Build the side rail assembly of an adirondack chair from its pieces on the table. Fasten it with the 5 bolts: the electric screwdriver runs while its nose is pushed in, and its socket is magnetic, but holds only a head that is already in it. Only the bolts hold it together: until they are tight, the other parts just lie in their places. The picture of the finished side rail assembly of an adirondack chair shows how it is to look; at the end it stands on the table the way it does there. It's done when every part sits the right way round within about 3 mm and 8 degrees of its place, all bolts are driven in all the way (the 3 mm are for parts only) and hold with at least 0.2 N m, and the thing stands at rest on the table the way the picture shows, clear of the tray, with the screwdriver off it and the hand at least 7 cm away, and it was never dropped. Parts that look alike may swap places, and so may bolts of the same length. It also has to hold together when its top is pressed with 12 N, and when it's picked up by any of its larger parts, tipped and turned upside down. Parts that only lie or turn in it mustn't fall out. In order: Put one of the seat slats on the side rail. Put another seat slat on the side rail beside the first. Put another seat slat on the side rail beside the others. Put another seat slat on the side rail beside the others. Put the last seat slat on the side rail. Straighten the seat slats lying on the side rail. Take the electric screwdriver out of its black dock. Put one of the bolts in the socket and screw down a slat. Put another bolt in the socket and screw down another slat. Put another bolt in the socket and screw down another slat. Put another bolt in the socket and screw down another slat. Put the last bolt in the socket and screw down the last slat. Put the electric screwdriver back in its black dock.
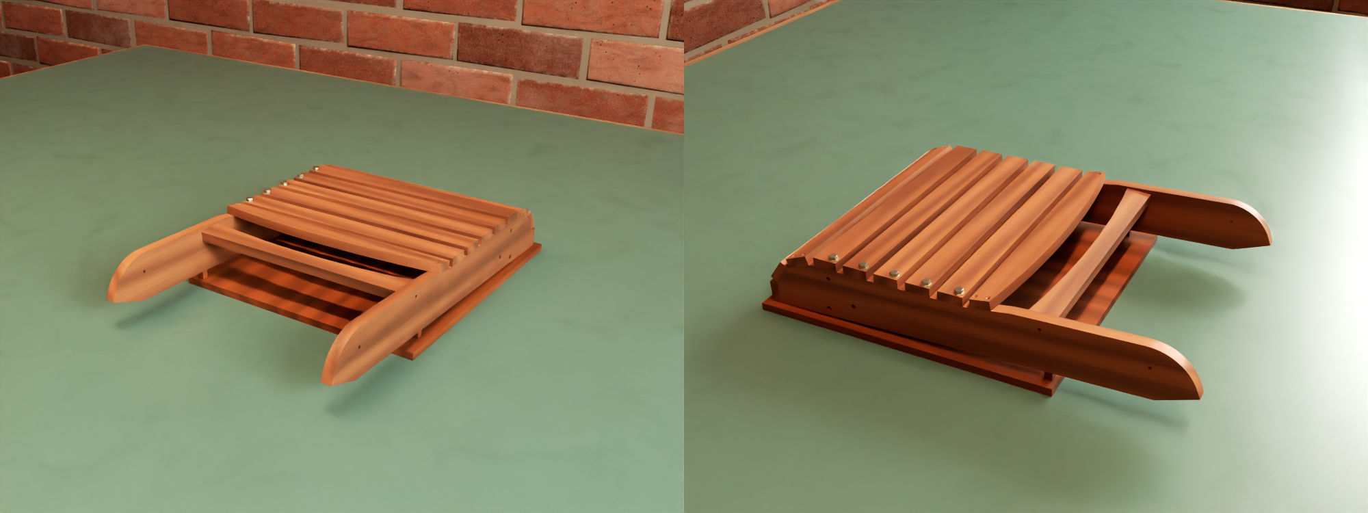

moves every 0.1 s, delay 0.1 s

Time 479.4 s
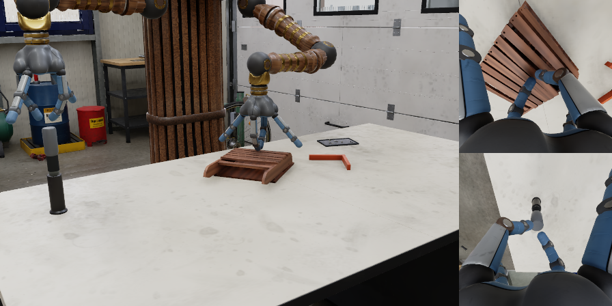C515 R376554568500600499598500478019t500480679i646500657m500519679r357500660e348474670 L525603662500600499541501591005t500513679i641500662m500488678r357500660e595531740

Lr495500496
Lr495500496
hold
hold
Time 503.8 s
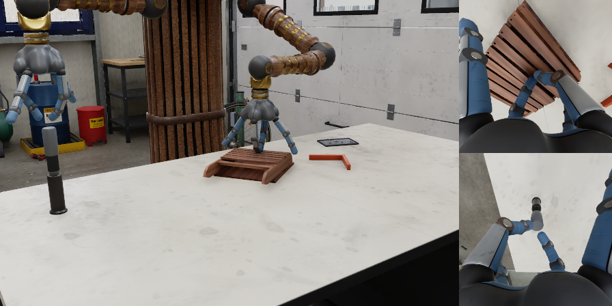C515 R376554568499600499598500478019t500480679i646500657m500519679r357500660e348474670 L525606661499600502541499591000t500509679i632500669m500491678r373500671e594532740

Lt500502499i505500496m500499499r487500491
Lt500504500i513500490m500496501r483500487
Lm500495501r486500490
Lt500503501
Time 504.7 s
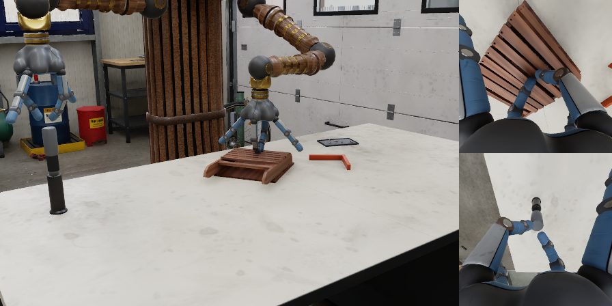C515 R376554568499600499598500478019t500480679i646500657m500519679r357500660e348474670 L525606661499600502541499591005t500513679i643500660m500488678r354500658e594532740

L500494500m500499500
Lt500499500m500501500
L500499502m500501499
hold
hold
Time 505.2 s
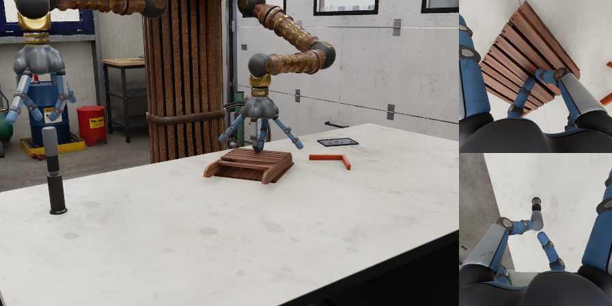C515 R376554568500600499598500478019t500480679i646500657m500519679r357500660e348474670 L525604661499600501541499591007t500513679i643500660m500486679r354500657e594532739

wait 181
L501499501
L504498498
L508497493501500499500
L512496490502500499500
L514496489502500499500
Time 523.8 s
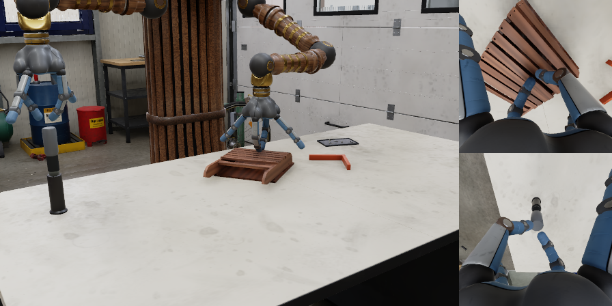C515 R376554568499600499598500478019t500480679i646500657m500519679r357500660e348474670 L527604659499600502541498591007t500513679i643500660m500487679r354500657e594531738

L514497488502500498500e496488488
L515497488502500498500
L515496488503500498500
L515496489503500498500
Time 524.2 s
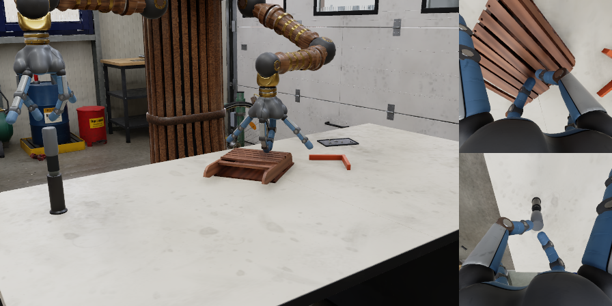C515 R376554568499600499598500478019t500480679i646500657m500519679r357500660e348474670 L533603653502600506541494591007t500513679i643500660m500487679r354500657e593526734

L513498490
L511499492501500499500
L510500493501500499500
L508500494501500499500
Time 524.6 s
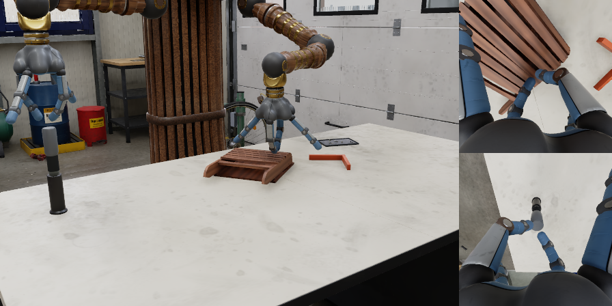C515 R376554568499600499598500478019t500480679i646500657m500519679r357500660e348474670 L538602649503600509541490591007t500513679i643500660m500487679r354500657e590524731

L505500497
hold
hold
hold
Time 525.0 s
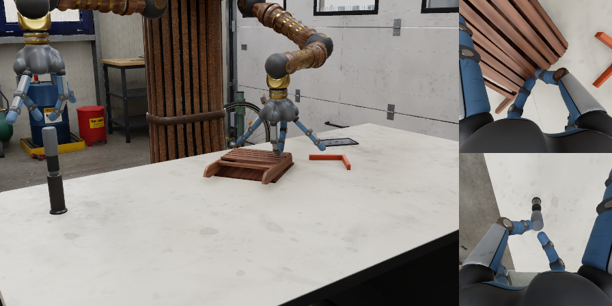C515 R376554568499600499598500478019t500480679i646500657m500519679r357500660e348474670 L541602646504599511541488591007t500513679i643500660m500487679r354500657e589523730

hold
hold
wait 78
L500501501
L500503501
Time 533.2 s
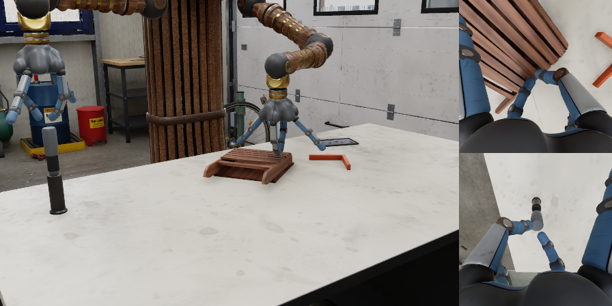C515 R376554568499600499598500478019t500480679i646500657m500519679r357500660e348474670 L541602646505599511541488591007t500513679i643500660m500487679r354500657e589523730

L500504501
L500503500
hold
L500500501
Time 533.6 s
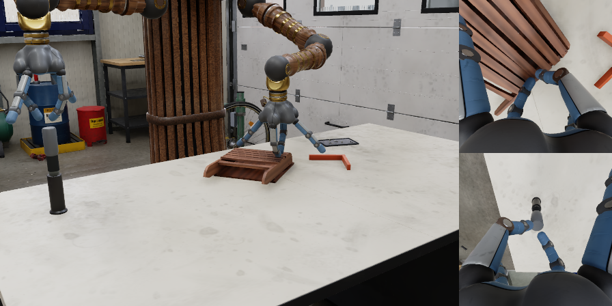C515 R376554568499600499598500478019t500480679i646500657m500519679r357500660e348474670 L541604646505599511541488591007t500513679i643500660m500487679r354500657e588524730

L500501502
L500501503
L500500503
L501499503
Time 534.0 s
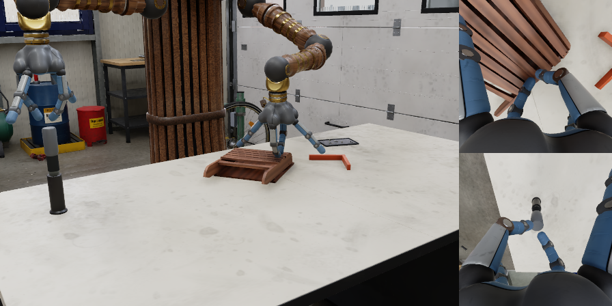C515 R376554568500600499598500478019t500480679i646500657m500519679r357500660e348474670 L541605646505599511541488591007t500513679i643500660m500487679r354500657e588524730

L501499504
L502499504
L502500503
L501500503
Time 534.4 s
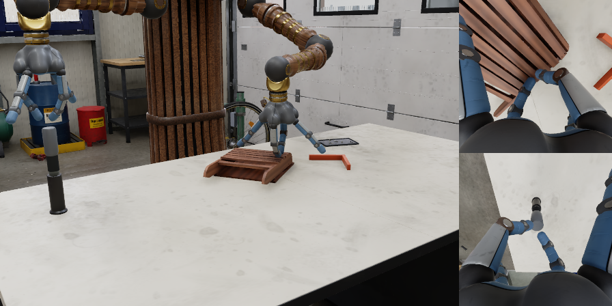C515 R376554568500600499598500478019t500480679i646500657m500519679r357500660e348474670 L541605647505599511541488591007t500513679i643500660m500487679r354500657e589524731

hold
L500499503
hold
hold
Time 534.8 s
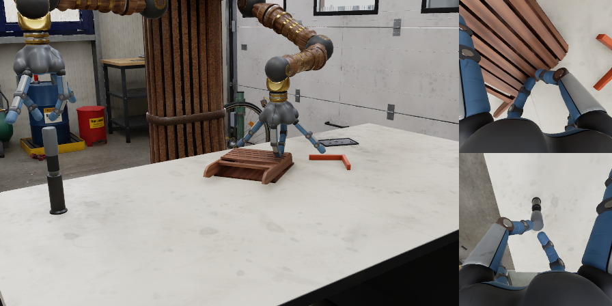C515 R376554568500600499598500478019t500480679i646500657m500519679r357500660e348474670 L541605648505599511541488591007t500513679i643500660m500487679r354500657e589525731

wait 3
L500498502
L500497502e499495496
L499495501
L498493499
L498493498
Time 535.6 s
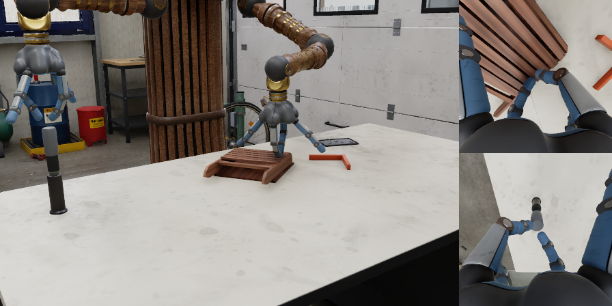C515 R376554568499600499598500478019t500480679i646500657m500519679r357500660e348474670 L541604648505599511541488591007t500513679i643500660m500487679r354500657e590523731

hold
hold
L500499502
hold
hold
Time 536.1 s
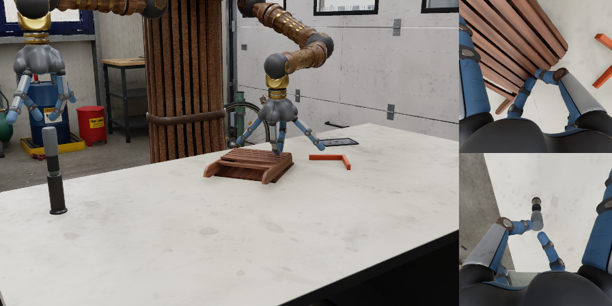C515 R376554568499600499598500478019t500480679i646500657m500519679r357500660e348474670 L540602647505599511541488591007t500513679i643500660m500487679r354500657e590523730

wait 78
L502496503t500505499m500495500
L505490507t500507499m500494500
L512487516t500506500
L521488528499500500500
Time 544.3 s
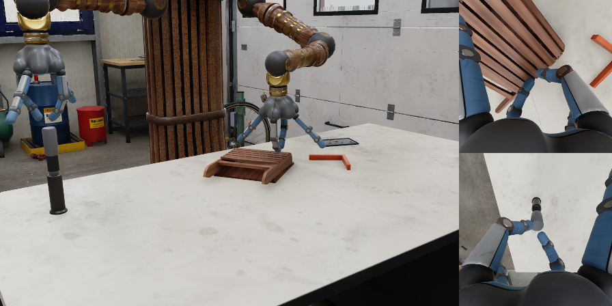C515 R376554568500600500598500478019t500480679i646500657m500519679r357500660e348474670 L542600649505599511541488591016t500518678i643500660m500483678r354500657e591522731

L528492537e531503532
L531495542499501501500
L531497543
L530498544500501501500e528505540
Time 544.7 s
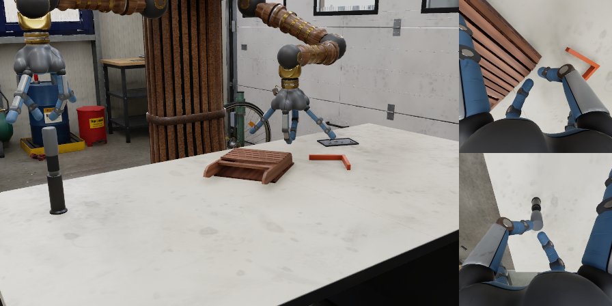C515 R376554568500600499598500478019t500480679i646500657m500519679r357500660e348474670 L555597665504600508542491591019t500520679i643500660m500481679r354500657e606524745

L530499543
L531499542500500501500
L531499542499500501500e521501545
L531499542499501501500
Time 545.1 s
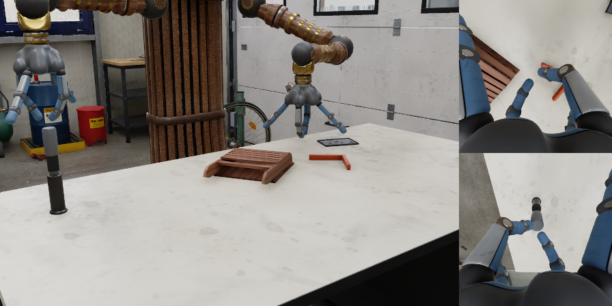C515 R376554568500600500598500478019t500480679i646500657m500519679r357500660e348474670 L569596682503600506542494590020t500520679i643500660m500481679r354500657e618527766

L531500542
L530501543500501501500
L530501543e512497549
L531499543499500501500
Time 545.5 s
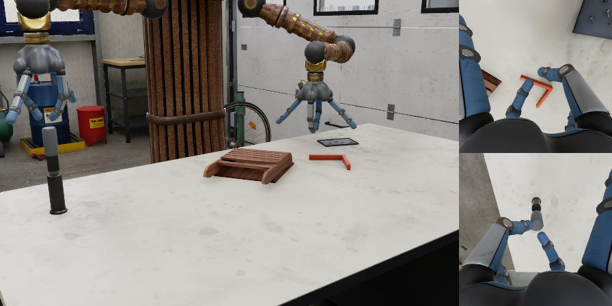C515 R376554568500600500598500478019t500480679i646500657m500519679r357500660e348474670 L583596701502600504544496590020t500520679i643500660m500481679r354500657e627527789

L532498542499501501500
L531499543
L531499543500500500500e503491549
L530500543499500500500
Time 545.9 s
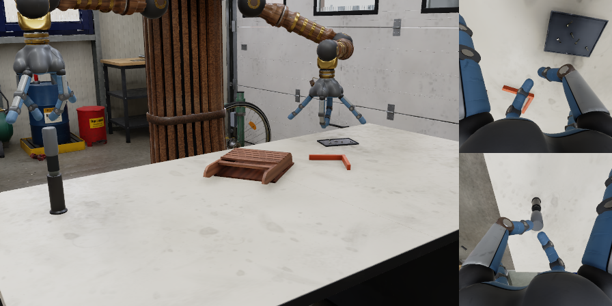C515 R376554568500600499598500478019t500480679i646500657m500519679r357500660e348474669 L597596719501600502545498589020t500520679i643500660m500481679r354500657e631525813

L530501542499501501500
L528500541
L525499536500500500500
L519500527e496491528
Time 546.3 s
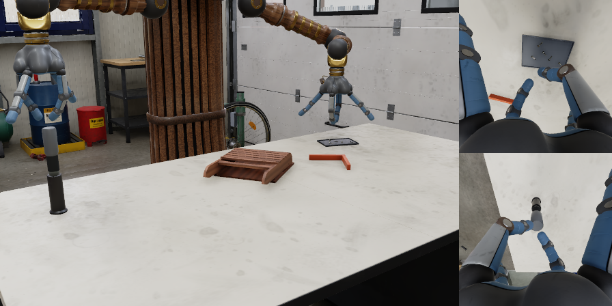C515 R376554568500600499598500478019t500480679i646500657m500519679r357500660e348475669 L610596736500600500546500589020t500520679i643500660m500481679r354500657e630522837

L512500517500500500500
L505500508
hold
hold
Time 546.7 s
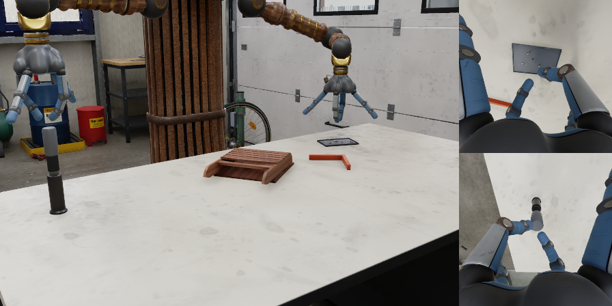C515 R376554568500600499598500478019t500480679i646500657m500519679r357500660e348475669 L615596742500600500546500589020t500520679i643500660m500481679r354500657e628519846

hold
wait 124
Rt500498501i499500501m500503501r497500497
Rt500480506i492500506m500521506r504500503
Rt500451509i480500514m500552508r517500511
